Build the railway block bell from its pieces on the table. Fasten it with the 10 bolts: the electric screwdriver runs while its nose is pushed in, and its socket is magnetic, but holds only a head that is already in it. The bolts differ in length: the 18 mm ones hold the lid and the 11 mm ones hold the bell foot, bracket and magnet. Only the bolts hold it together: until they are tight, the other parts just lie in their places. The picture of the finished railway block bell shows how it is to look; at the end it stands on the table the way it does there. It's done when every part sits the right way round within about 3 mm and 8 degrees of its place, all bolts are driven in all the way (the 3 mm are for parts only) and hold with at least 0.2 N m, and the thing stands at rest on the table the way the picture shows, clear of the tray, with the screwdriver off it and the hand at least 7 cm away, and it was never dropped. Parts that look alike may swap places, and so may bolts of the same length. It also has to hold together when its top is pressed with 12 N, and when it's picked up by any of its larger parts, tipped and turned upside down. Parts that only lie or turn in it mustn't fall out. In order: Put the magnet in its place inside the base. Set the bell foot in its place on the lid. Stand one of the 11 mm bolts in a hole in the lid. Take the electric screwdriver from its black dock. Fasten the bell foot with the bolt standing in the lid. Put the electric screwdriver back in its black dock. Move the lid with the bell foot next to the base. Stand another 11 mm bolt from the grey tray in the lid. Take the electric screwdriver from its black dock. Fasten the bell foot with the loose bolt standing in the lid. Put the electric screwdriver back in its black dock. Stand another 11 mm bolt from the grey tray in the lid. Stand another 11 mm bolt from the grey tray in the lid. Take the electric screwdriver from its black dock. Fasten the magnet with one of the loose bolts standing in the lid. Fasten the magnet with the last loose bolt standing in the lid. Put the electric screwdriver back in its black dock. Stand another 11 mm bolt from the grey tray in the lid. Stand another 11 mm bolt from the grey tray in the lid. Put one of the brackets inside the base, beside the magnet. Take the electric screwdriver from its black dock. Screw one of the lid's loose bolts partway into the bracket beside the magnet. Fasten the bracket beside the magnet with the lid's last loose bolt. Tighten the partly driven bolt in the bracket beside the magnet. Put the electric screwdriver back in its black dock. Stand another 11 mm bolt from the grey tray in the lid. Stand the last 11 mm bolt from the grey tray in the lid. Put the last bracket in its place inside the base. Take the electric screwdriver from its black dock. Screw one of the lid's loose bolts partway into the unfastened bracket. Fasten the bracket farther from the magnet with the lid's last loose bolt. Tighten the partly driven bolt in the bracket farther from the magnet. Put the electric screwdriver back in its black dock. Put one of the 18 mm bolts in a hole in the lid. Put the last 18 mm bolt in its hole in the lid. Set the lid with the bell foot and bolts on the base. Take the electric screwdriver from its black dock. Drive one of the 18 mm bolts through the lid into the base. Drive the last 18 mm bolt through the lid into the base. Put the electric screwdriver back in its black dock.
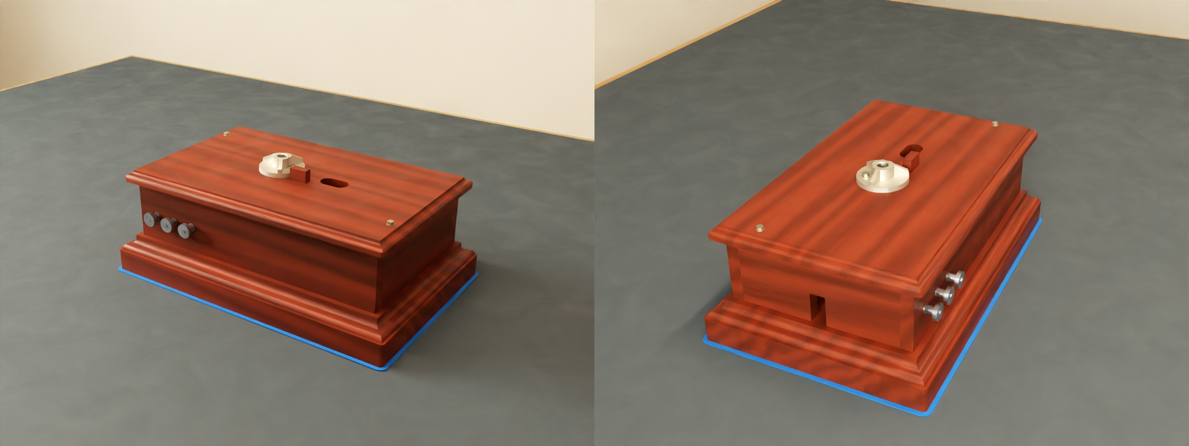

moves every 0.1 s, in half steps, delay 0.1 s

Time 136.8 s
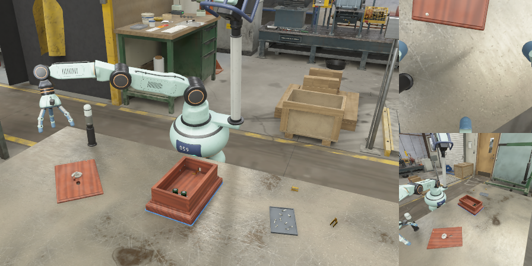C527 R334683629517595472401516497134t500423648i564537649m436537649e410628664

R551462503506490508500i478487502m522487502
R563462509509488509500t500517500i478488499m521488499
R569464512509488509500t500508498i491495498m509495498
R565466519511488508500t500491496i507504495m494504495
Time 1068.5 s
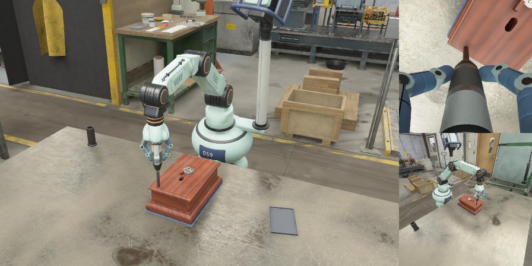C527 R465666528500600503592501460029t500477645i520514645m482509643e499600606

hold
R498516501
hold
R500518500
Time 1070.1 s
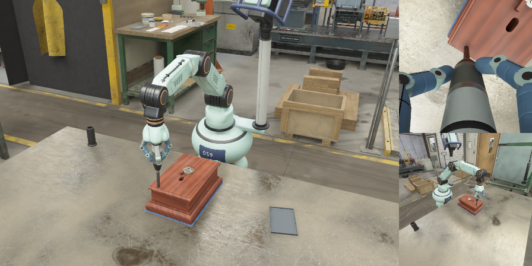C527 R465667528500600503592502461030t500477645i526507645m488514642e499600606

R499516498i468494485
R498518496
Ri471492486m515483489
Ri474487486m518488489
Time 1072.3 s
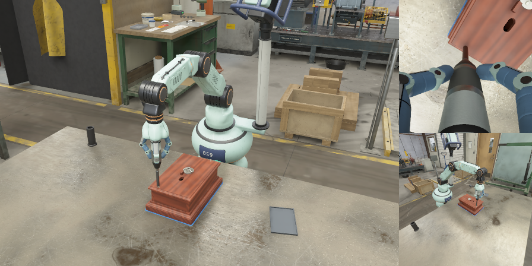C527 R464664528500600504592501461030t500476645i521511645m482511644e499600605

R500498500
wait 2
R500494500
R501484502
R507476505i476488487
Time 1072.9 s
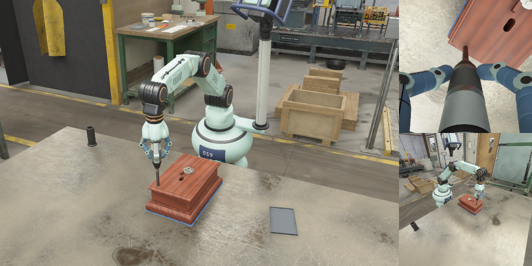C527 R464664528500600504592501461030t500476645i521511645m482511644e499600605

R521470519500496500500
R538468535500494500500
R556474550500492500500
R566482561500492500500
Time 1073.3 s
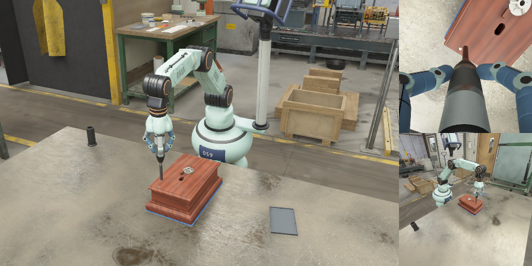C527 R470658533500600504593501463030t500476645i521511645m482511644e504590613

R570488563500490500500
R570490563500490500500
R568488564500490500500m521488487
R568488564500490500500
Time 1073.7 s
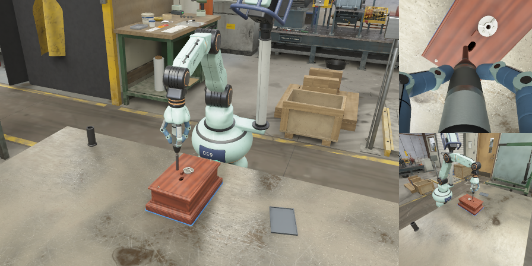C527 R486656547499600503596502470030t500476645i521510645m482511644e513577629

R568490564502490499500
R565490562502490499500
R566492561502490499500
R566492561501490497500
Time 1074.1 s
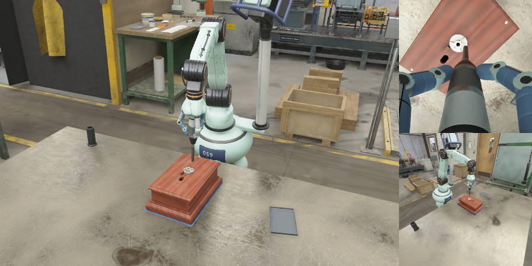C527 R501654561498600503598502478030t500476645i521510645m482511644e518570644

R562494556499492498500
R551498548500494500500
R540504540502494499500i477488487
R527510527
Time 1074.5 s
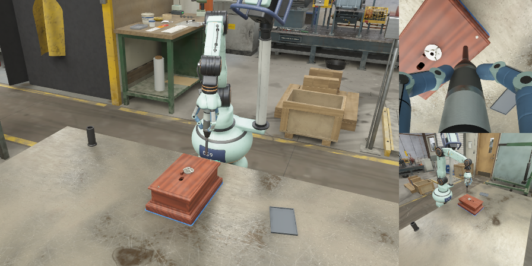C527 R513654573498600502599502484030t500476645i521510645m482511644e520567656

R514516511502498499500
R504514500i476488487
R502508499
hold
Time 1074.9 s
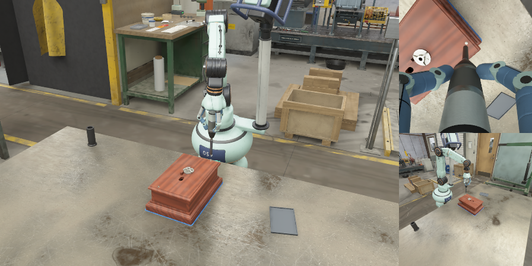C527 R516657575498600503599502486030t500476645i521510645m482511644e520567656

hold
Rm522488487
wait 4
Rt499518492
R501498497t499518492
R502496495t499518492
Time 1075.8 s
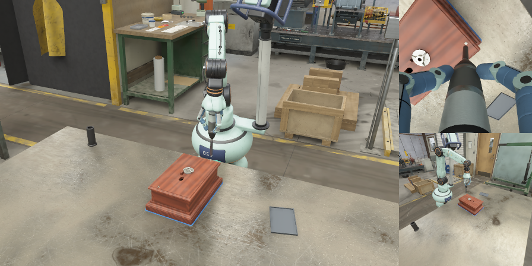C527 R516658575498600503599502485030t500476645i522510645m482511644e520567656

Rt499518491i476489487
Rt499518491
Rt499518491m521487486
Rt499518491
Rt499518491
Rt499518491
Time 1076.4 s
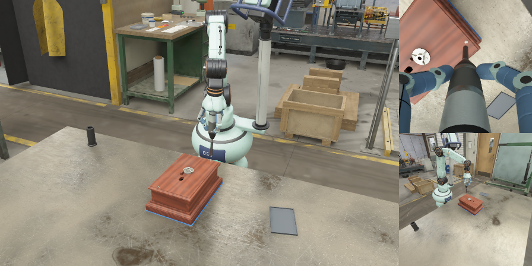C527 R516657574498600503599502485030t500476645i521510645m482511644e520567655

Rt499518491
Rt499518491
Rt499518491m522488486
R501502502i475488485m520488488
R500512504
R498518505i475488486
R498516505
R500514504
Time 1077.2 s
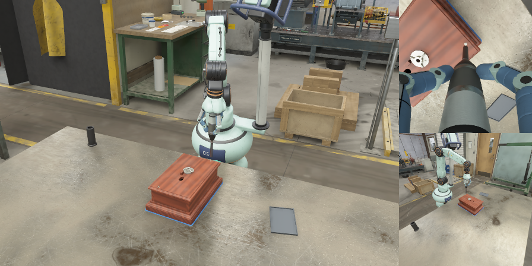C527 R516661575498600503599502485030t500476645i521510645m482511644e520567655

R499512503
R500506500
hold
R501498502
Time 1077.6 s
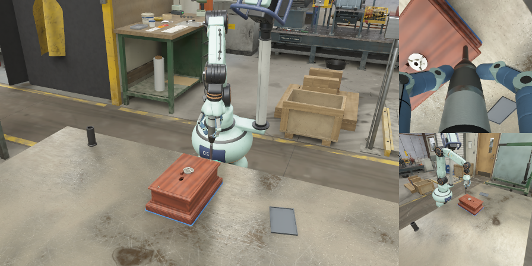C527 R516663576498600503599502485030t500476645i521510645m482511644e520567654

hold
R500498500
hold
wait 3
R500506500
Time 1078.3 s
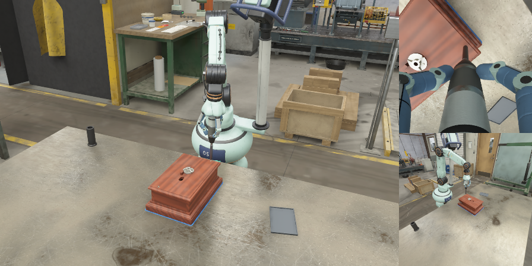C527 R516663576498600503599502485030t500476645i521510645m482511644e520567654

R500514500
R500516500
R500516500
hold
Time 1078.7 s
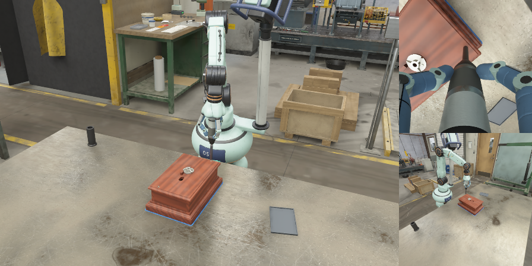C527 R516665576498600503599502485030t500476645i522510645m482511644e520567653

Rt500517492
R499510503
hold
R500512500
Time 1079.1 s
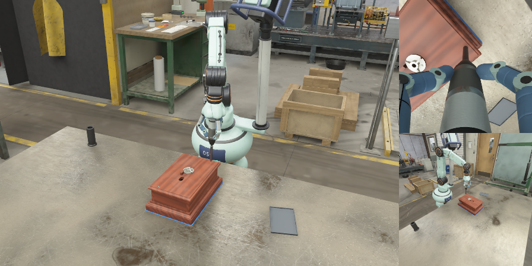C527 R516665576499600503599502485030t500477645i521510645m482511644e520567654

hold
hold
hold
hold
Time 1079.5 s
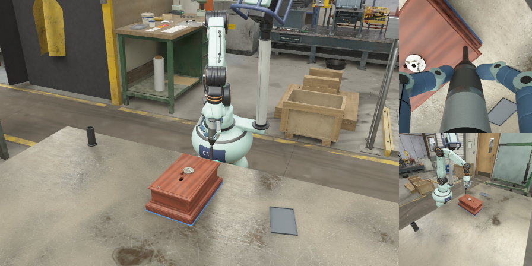C527 R516665576499600503599502485030t500476645i521510645m482511644e520567653

R498512501
hold
R500512500
hold
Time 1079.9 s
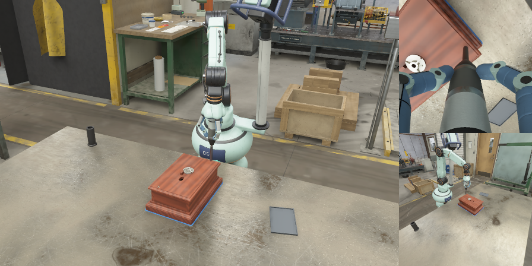C527 R516666576499600503599502486030t500477645i521510645m482511644e520567653

hold
R500512500
hold
hold
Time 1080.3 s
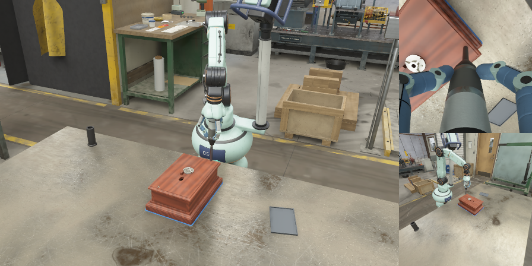C527 R516666576499600503599502486030t500476645i521510645m482511644e520567653

R500512500
hold
hold
R498512501
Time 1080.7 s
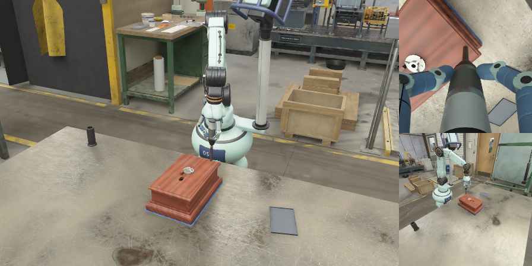C527 R516666576499600503599502486030t500476645i521510645m482511644e520567653

hold
R500512500
hold
R500512500
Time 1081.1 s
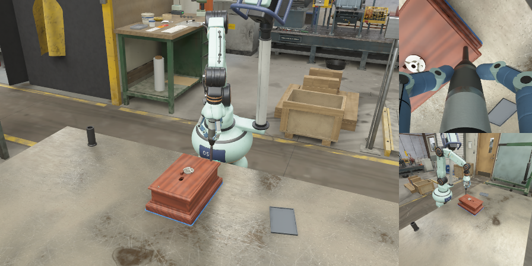C527 R516666576499600503599502485030t500476645i521510645m482511644e520567653

hold
hold
R500512500
hold
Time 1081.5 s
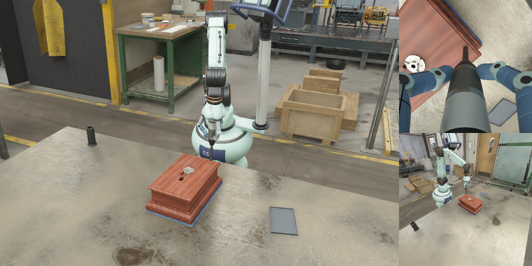C527 R516666576499600503599502485030t500476645i521510645m482511644e520567653

R500512500
hold
R500512500
hold
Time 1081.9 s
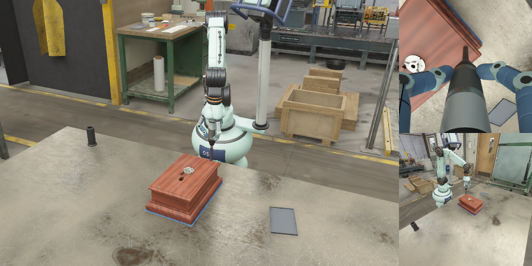C527 R516666576499600503599502485030t500476645i521510645m482511644e520567653

R500512500
hold
R500512500
hold
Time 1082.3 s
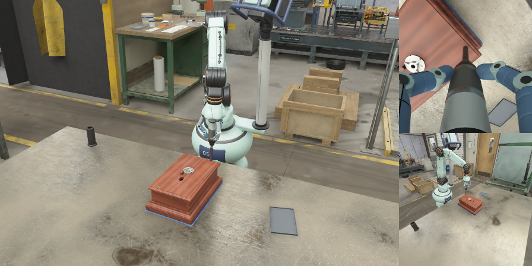C527 R516666576498600503599502485030t500476645i521510645m482511644e520567653

R500512500
hold
hold
R500512500
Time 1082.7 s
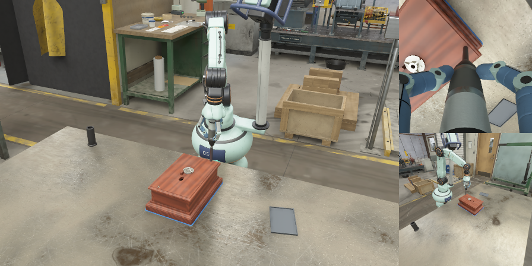C527 R516667576498600503599502485030t500476645i521510645m482511644e520567653

Ri475489486
R498512501
hold
R500512500
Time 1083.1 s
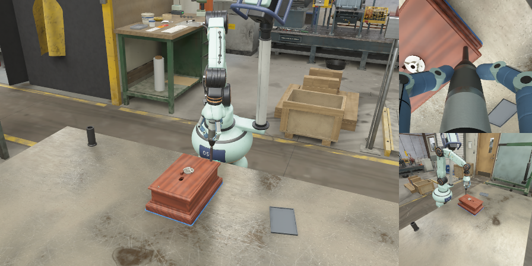C527 R516667576499600503599502486030t500477645i521511645m482511644e520567653

hold
R500512500
hold
R500512500
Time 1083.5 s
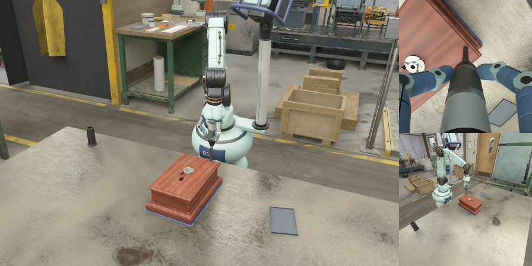C527 R516667576499600503599502485030t500477645i521510645m482511644e520567653

hold
R500514500
Ri471493485m515484489
Ri472491486m515485489
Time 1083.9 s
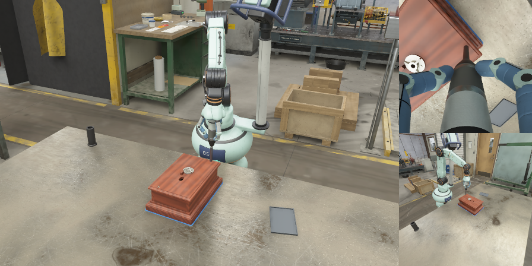C527 R516667575498600502599502486030t500477645i524508645m485513643e520567653

Rm517486489
R500512500m519487489
R500512500500500500500
hold
hold
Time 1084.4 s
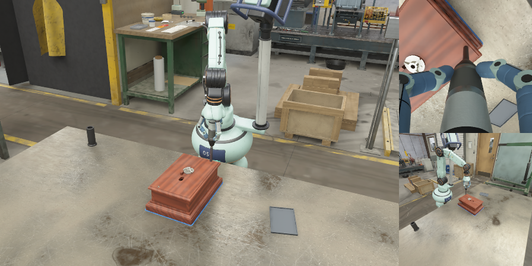C527 R516667576498600502599502486030t500477645i523509645m484513643e520567653

R500506500
R500500500i474489487
R500494500m519487488
R500490500
R500486500i474488486
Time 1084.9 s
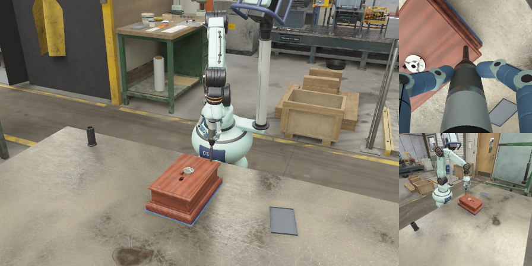C527 R516666576498600503599502486030t500477645i523509645m484513643e520567654

R500482500
hold
Rm520488488
R500498500
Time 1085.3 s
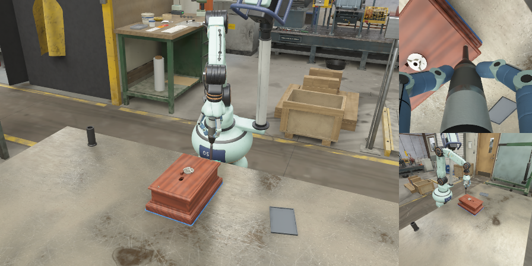C527 R516664576498600502599502486030t500476645i523509645m484513644e520567654

Ri475488486
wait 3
Rm520489488
hold
Ri475487486
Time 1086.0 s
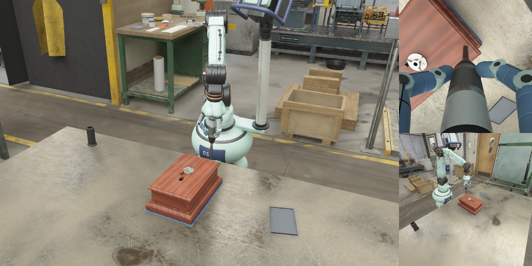C527 R516664576498600503599502486030t500476645i523509645m484513643e520567654

hold
hold
Rm520489488
hold
hold
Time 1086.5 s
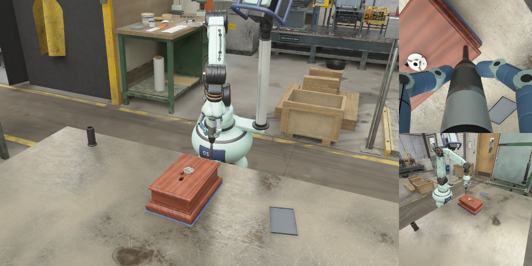C527 R516664576498600503599502486030t500476645i524508645m484513643e520567654

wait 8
Rm521489488
hold
hold
hold
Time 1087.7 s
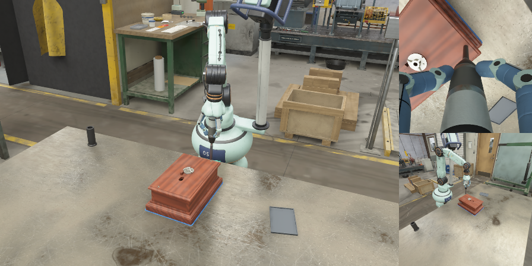C527 R516664576498600503599502486030t500476645i524508645m485513644e520567654

Ri474488486
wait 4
Rt499517492m520489487
R500490500t499517492
R500480500t499517492
R485476510500504500500t499517492
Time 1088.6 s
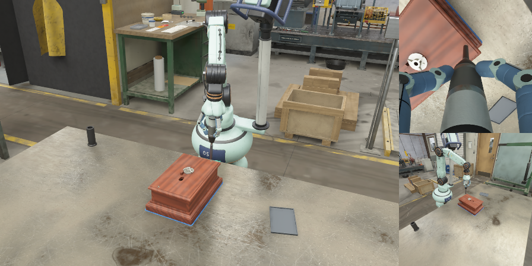C527 R516662576498600502599502486030t500476645i524508645m485513643e520567655

R462476522500512500500t499517492
R437480531500518500500t499517492
R422488541500518500500t499517492
R415494545500518500500t499517492
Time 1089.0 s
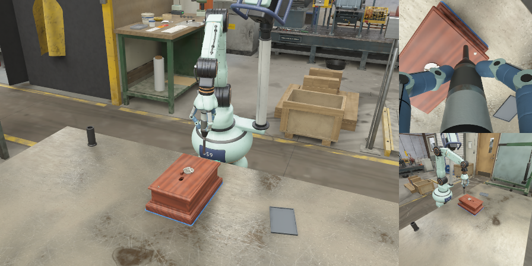C527 R504658582499600502597501475030t500476645i524508645m485514643e522566661

R413498546501518502500t499517492
R413500546501520502500t499517492
R412500549501520502500t499517492
R412496549501520502500t499517492i474489486
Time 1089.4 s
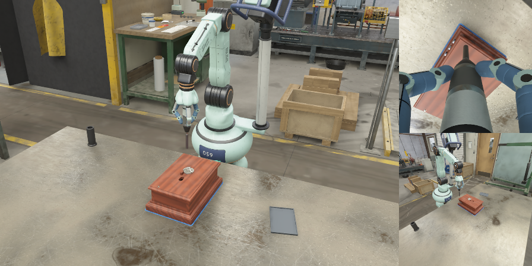C527 R485658593500600502592500461030t500476645i524508645m485514643e524565663

R413496546501520502500t499517492
R414498548501520502500t499517492
R413498550501520502500t499517492m520488487
R415500549501522502500t499517492
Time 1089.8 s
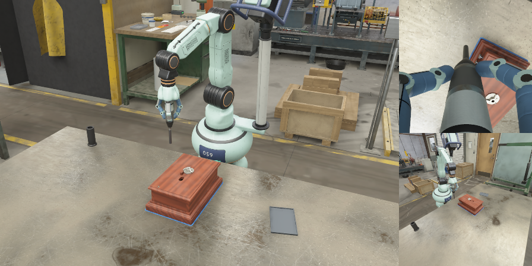C527 R466658603501600501585500447030t500477645i524508645m485514643e524566660

R414500548501522502500t499517492
R413502546501522502500t499517492
R412502544503522501500t499517492
R413502546503522501500t499517492
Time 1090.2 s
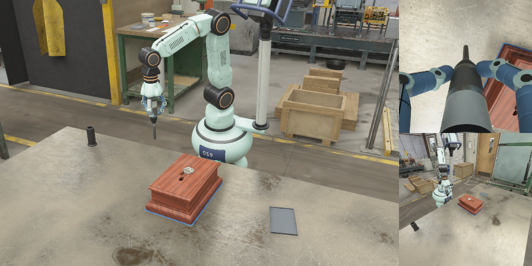C527 R447659614502600501574500433030t500477645i524508645m485514643e517567654

R415500545501522502500t499517492
R417500544501522502500t499517492
R415500545501522502500t499517492
R412500544501522502500t499517492
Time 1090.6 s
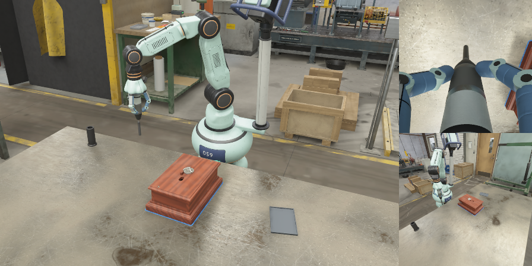C527 R428659624502600501562500421030t500477645i524508645m485514643e505570651

R414500543501522502500t499517492
R415500545501522502500t499517492
R416500547501522502500t499517492
R414500548501520502500t499516493
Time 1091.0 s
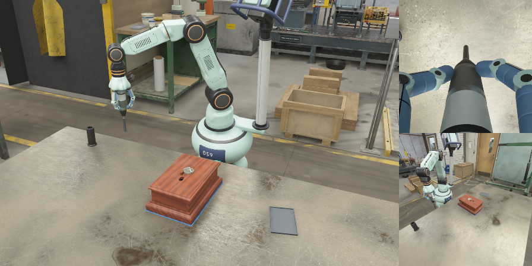C527 R409659634502600501548500412030t500477645i524508645m485514643e491575651

R414500548501520502500t499516493
R412500547501520502500t499516493
R410500548501520502500t499516493
R412502549500520500500
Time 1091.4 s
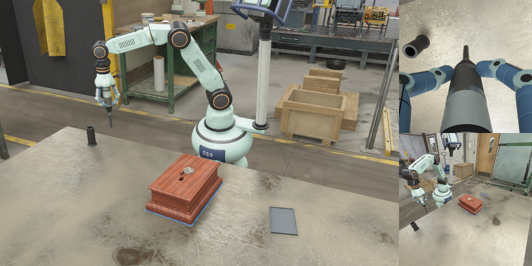C527 R390659645502600501534500406030t500477645i524508645m485514644e474584653

R416502547500518500500
R421504544501518502500
R428506539501516502500t499516493
R437506534501514502500t499516493
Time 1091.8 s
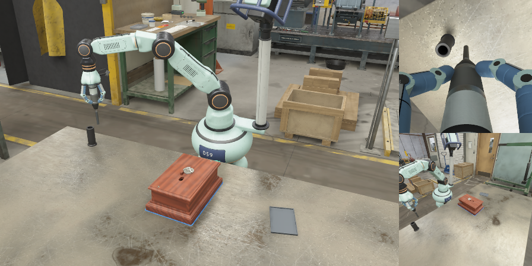C527 R372660654503600501521500402030t500477645i524508645m485514643e457598658

R449508528501512502500t499516493i473490486
R465508520500510500500
R478510513500508500500t499516493
R487508506501506502500t499516493
